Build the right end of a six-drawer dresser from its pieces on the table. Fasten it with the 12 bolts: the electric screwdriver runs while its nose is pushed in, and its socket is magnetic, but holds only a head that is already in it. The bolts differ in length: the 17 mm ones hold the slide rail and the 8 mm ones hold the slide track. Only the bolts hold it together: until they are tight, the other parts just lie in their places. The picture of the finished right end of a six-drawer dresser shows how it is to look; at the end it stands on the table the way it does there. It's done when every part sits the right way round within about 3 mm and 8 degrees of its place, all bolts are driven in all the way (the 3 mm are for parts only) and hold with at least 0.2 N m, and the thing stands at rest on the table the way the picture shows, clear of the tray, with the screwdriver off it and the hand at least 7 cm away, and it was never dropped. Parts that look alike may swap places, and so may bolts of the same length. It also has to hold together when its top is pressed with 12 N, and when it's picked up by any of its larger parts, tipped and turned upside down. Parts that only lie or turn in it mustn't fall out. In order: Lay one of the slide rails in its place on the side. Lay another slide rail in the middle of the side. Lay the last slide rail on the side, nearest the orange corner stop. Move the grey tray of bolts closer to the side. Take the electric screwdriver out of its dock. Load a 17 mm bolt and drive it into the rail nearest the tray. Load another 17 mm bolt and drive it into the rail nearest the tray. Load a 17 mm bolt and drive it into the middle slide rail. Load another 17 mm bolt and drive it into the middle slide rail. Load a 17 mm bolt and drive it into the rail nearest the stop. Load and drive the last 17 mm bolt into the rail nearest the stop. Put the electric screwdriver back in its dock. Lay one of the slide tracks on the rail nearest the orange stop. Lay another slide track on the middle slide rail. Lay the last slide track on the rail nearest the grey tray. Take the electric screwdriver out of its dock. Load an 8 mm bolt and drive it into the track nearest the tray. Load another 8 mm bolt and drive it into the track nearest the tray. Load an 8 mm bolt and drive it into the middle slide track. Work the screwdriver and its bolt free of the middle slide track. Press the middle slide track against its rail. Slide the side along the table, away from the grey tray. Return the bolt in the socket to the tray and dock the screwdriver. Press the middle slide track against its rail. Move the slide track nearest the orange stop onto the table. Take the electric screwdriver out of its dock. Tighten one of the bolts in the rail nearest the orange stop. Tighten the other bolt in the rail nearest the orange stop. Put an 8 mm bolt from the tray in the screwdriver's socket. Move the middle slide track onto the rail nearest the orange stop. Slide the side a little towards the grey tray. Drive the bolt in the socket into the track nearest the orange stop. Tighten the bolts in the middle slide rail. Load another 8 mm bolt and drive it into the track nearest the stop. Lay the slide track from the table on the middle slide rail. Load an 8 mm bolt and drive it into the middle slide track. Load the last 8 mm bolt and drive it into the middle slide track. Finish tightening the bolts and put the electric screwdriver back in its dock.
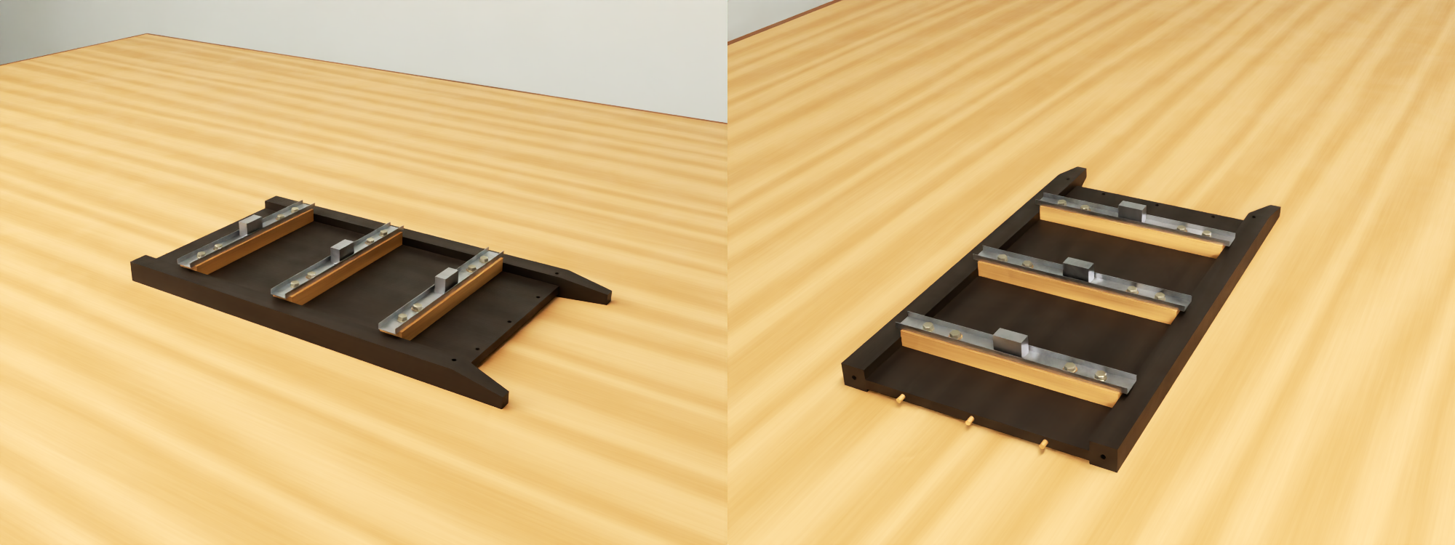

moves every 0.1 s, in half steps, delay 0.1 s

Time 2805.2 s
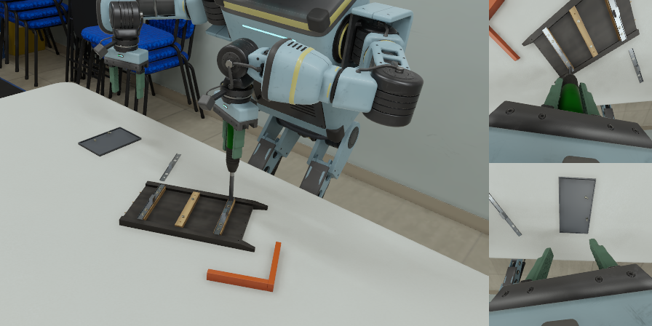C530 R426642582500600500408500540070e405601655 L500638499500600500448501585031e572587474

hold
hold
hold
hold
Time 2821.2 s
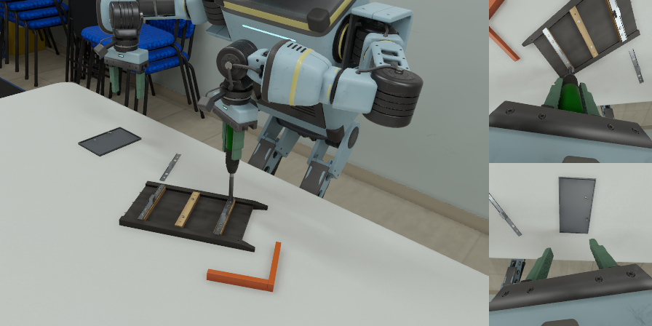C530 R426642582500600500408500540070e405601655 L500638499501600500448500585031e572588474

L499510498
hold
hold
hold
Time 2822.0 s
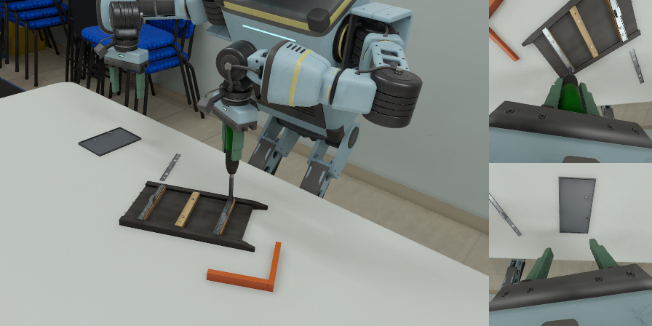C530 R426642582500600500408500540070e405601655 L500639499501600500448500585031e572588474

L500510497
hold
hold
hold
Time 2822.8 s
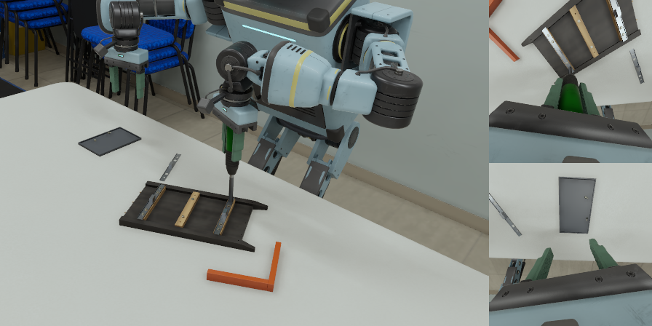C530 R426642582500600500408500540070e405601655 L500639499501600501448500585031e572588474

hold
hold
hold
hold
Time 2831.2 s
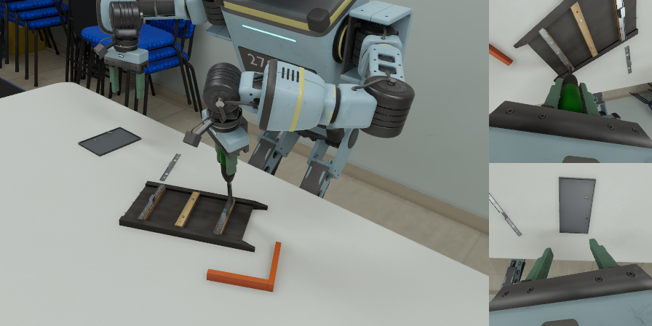C530 R426642582500600500408500540070e405601655 L497641488509594534447475581031e569594475

L494500482516498498500
L497494492
L500492497
L503486500498500501500
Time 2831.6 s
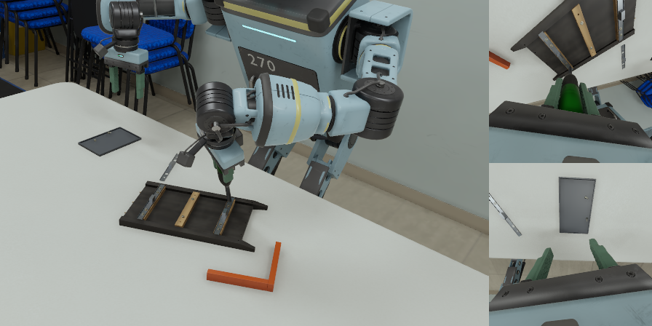C530 R426642582500600500408500540070e405601655 L496641484510588546446467577031e565595476

L505478504497500502500
L516474505494500502500
L534474504490500500500
L556470504484500502500
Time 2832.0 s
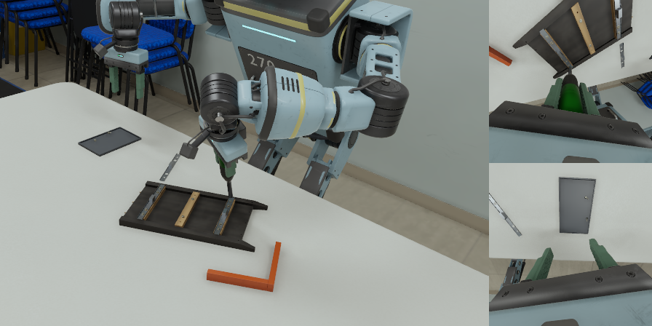C530 R426642582500600500408500540070e405601655 L497638484509590543446468578031e568593475

L576462504478500504500
L589456504476500506500
L592454504476500506500
L592454504477500503500e597470511
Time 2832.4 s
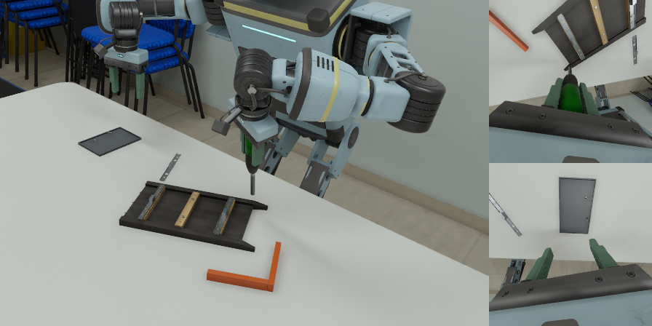C530 R426642582500600500408500540070e405601655 L512630485506596529447479582031e585588473

Re500500497 L591450506477500503500
L586448509476500506500e587474521
L584454510477500503500
L568454506480500503500
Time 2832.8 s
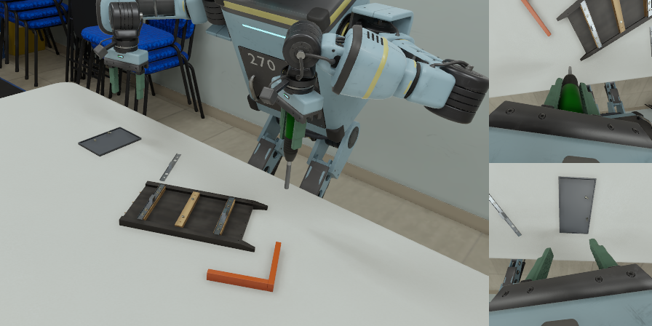C530 R426643582501600500408500540070e405600655 L532621487503599511447492585031e605583477

L551470503487500503500
L526480500
hold
L500498500
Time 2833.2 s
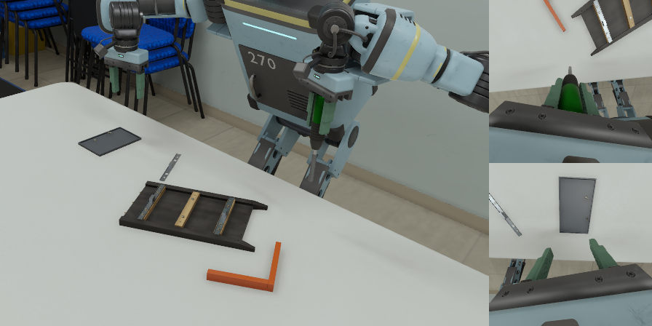C530 R426642582500600500408500540070e405600655 L543613488500600500447500585031e617580481

L500498500499500498500
hold
hold
hold
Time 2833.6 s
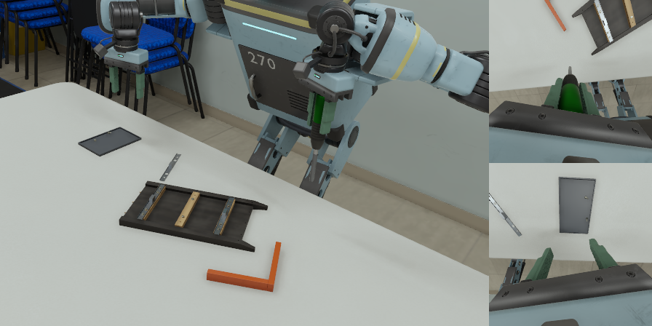C530 R426642582500600500408500540070e405600655 L543613488501600500447500585031e616580481

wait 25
R505504496
R519512485500496500500
R535520470500494500500
R549528452500492500500
R559534439500490500500
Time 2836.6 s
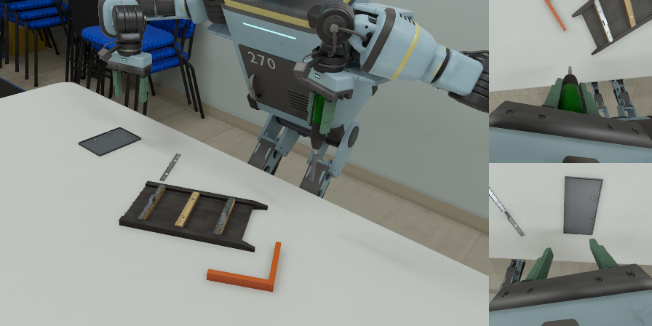C530 R429645579500600500407500538070e405602650 L543613488501600500447500585031e616580481

R565536434500488500500
R568538434500488500500
R568540434500488500500
R568540434500488500500
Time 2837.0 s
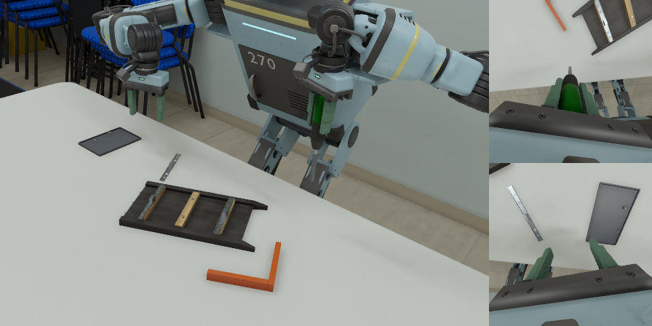C530 R443652565500600500405500530070e406611631 L543613488501600500447500585031e616580481

R566536436500488500500
R565532440500488500500
R552526452497492500500
R535518467497494500500
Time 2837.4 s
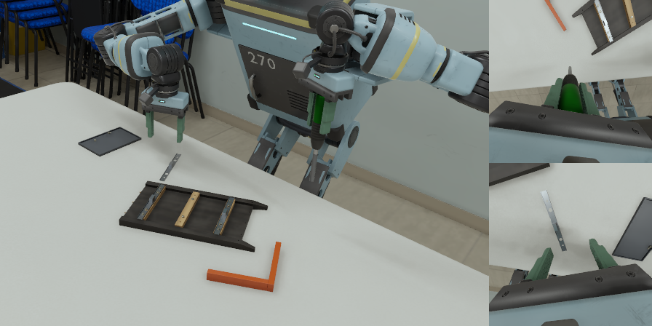C530 R457660551500600501402500521070e412618612 L543613488501600500447500585031e616580481

R516510485
hold
R500500500
hold
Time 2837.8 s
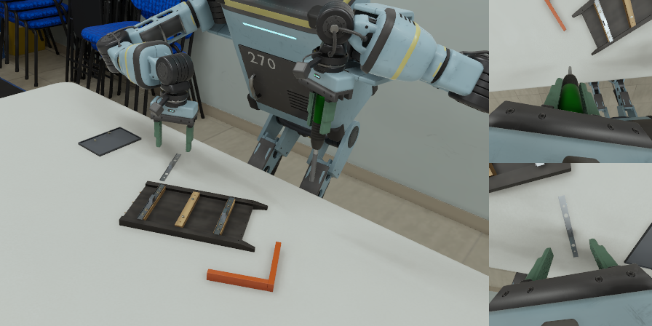C530 R462663547500600500402500519070e415620607 L543613488501600500447500585031e616580481

hold
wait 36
R499504498500500500460
R495514491500500500460
R493524485500500500462
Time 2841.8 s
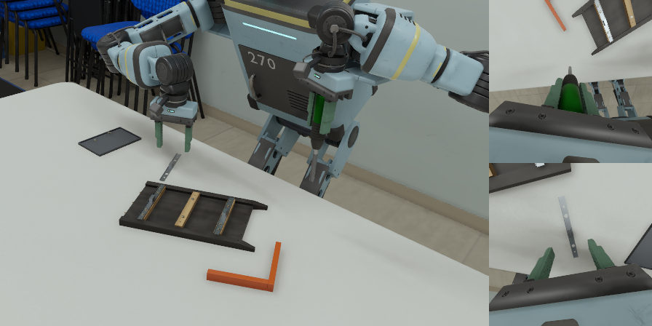C530 R462663546500600500402500519058e415620607 L543613488501600500447500585031e616580481

R495528484
R497526487
R498514494
R499504498
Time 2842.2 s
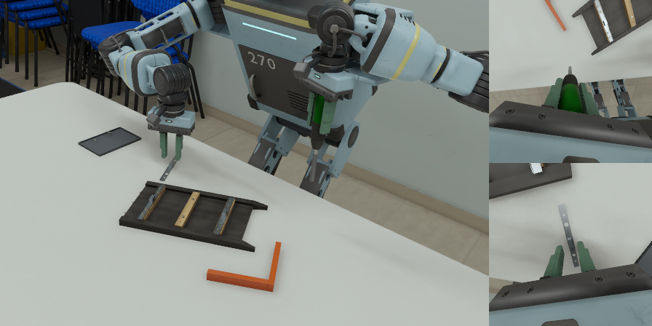C530 R461669543500600500402500519027e416622606 L543613488501600500447500585031e616580481

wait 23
R500502500
R500510500
R502518499
R500522497
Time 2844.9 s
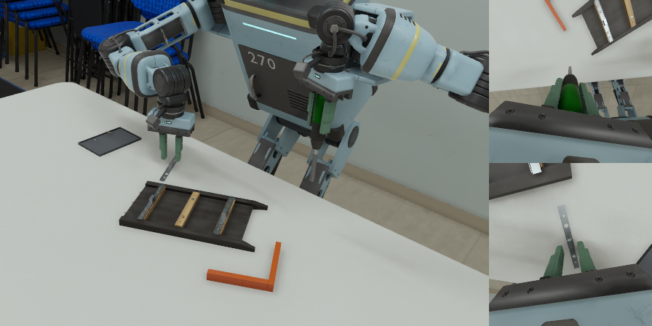C530 R461670543500600500402500519027e417622606 L543613488501600500447500585031e616580481

R499520498
R498512501
hold
hold
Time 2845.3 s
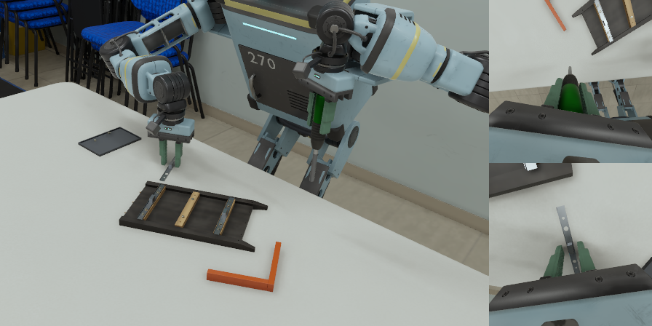C530 R461674543500600500402500519027e417624606 L543613488501600500447500585031e616580481

R500500500500500500473
hold
hold
hold
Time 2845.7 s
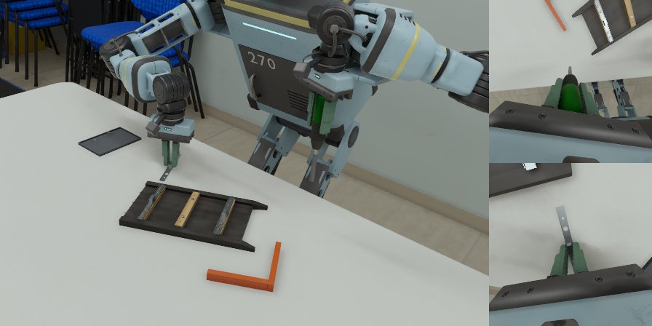C530 R460674543500600500402500519008e417624606 L543613488501600500447500585031e616580481

hold
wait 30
R500492500
R502478499
R502460499
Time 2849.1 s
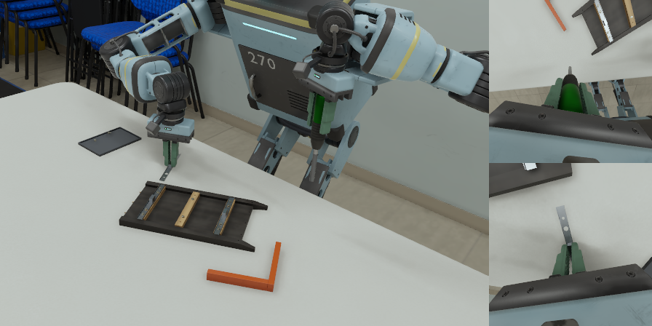C530 R460673543500600500402500519007e417624606 L543613488501600500447500585031e616580481

R500444500
R498440501
R498448501e491468489
R499466498
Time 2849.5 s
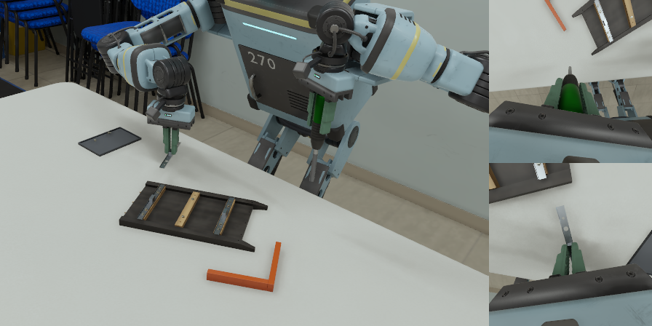C530 R461663543500600500402500519007e416619604 L543613488501600500447500585031e616580481

R499484498e495482494
R500496500
hold
hold
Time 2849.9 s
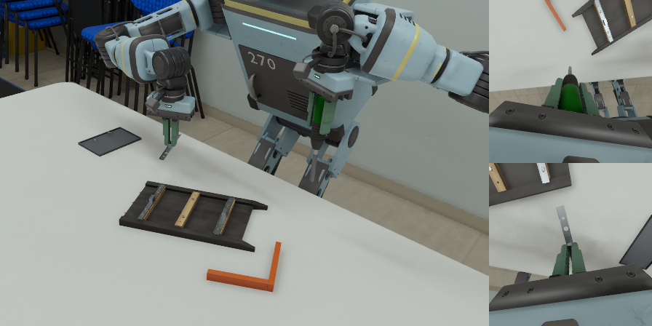C530 R460658543500600500402500519007e414615603 L543613488501600500447500585031e616580481

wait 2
B500503500
B500510500
B500519500
B500526500
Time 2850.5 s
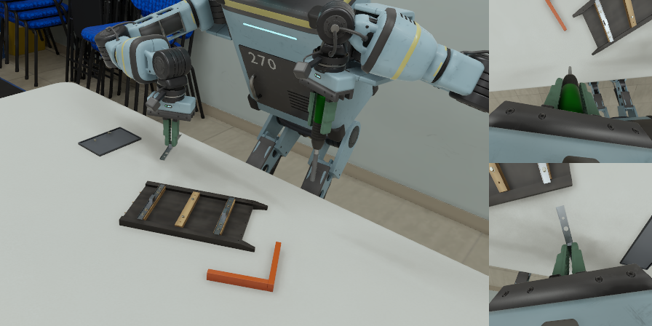C530 R461658542500600500402500519007e416615602 L544613487501600500447501585031e617580479

B500528500
B499526500
B499521500
B500513500
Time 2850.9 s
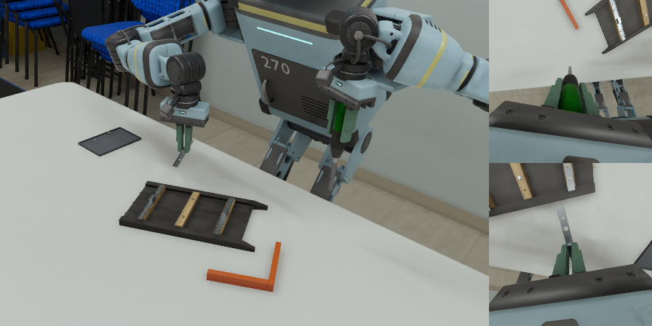C530 R471658534500600500402500519007e425615595 L553614479500600500447500585031e626580473

hold
hold
hold
hold
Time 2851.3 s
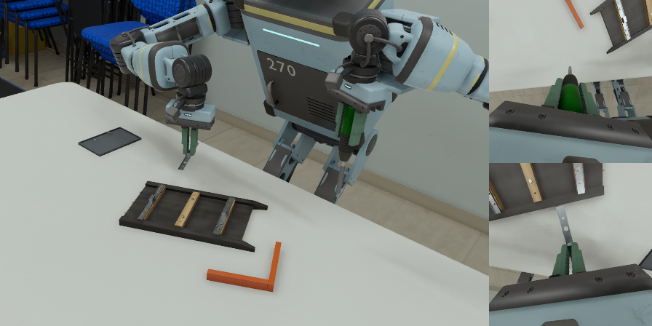C530 R473658532500600500402500519007e427615593 L556613477500600500447500585031e629580470

hold
hold
hold
hold
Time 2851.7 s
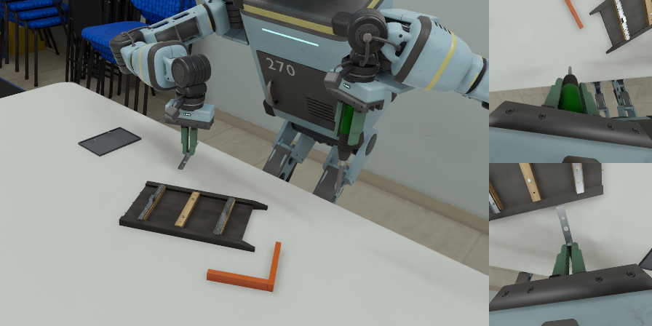C530 R473658533500600500402500519007e427615593 L556613478501600500447500585031e629580471

hold
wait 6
R501500494
R503500478
R504500454
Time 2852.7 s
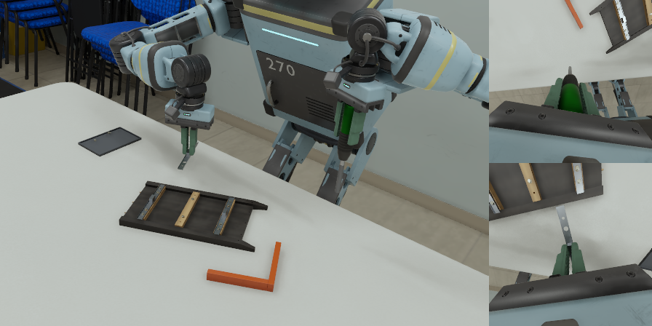C530 R473658532500600500402500519007e427615593 L556613478501600500447500585031e629580470

R505500425500502500500
R505500405
R504498398
R504498398
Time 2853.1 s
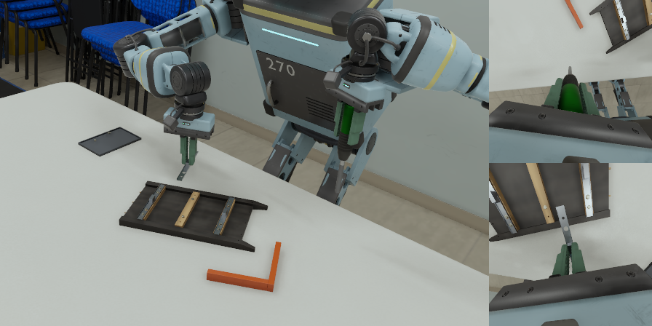C530 R474658518500600501402500520007e433614582 L556613478501600500447500585031e629580470

R505498399497502500500
R506504407
R507518424
R505532448498502501500
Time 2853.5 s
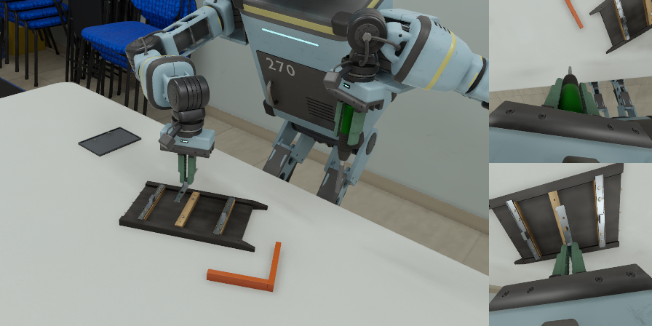C530 R475658497501600501402501521007e445610567 L556613478501600500447500585031e629580470

R505538474
R504536492
R503522500
hold
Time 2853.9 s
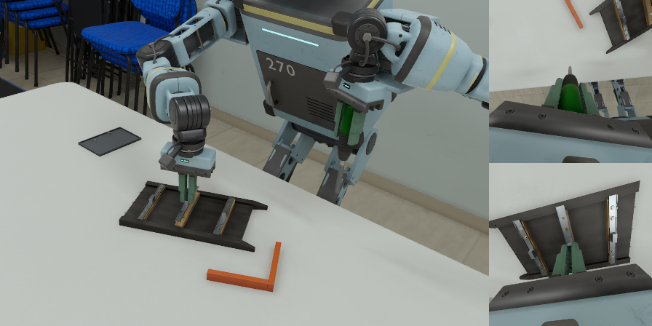C530 R476666490500600500402500521007e451611562 L556613478501600500447500585031e629580470

R498500501
hold
hold
hold
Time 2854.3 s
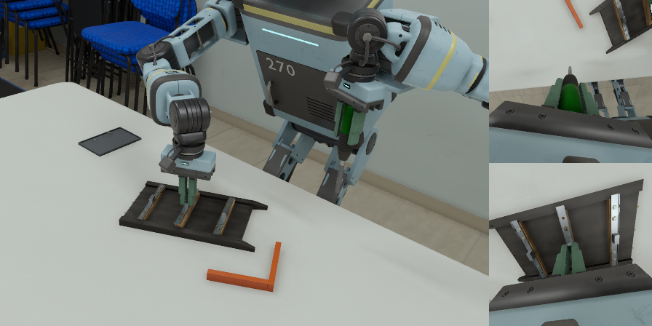C530 R476667490500600500402500521007e451612562 L556613478501600500447500585031e629580470

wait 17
R500500500500500500506
R500502500
R500506500499500498500
R501508502
R500506500
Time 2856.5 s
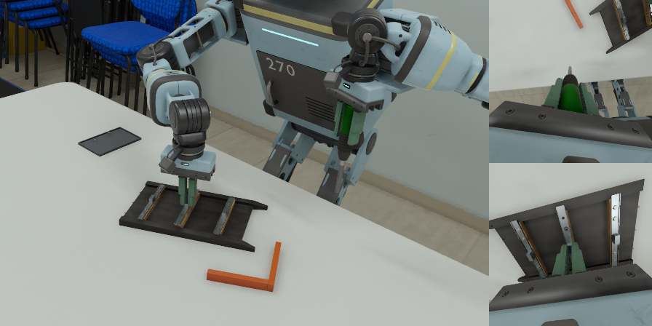C530 R476667490501600500402501521007e451612563 L556613478501600500447500585031e629580470

R500504500
R500504500
R501504502
hold
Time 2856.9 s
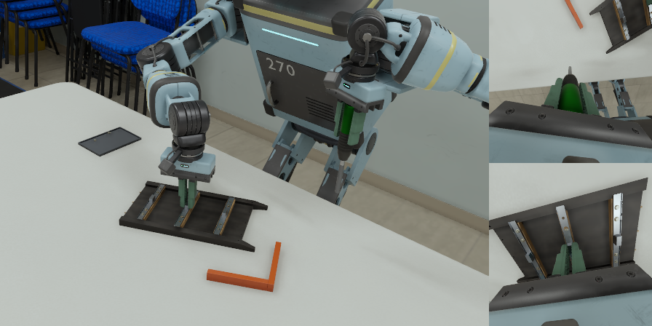C530 R476668490501600500402501521007e451613563 L556613478501600500447500585031e629580470

hold
hold
hold
hold
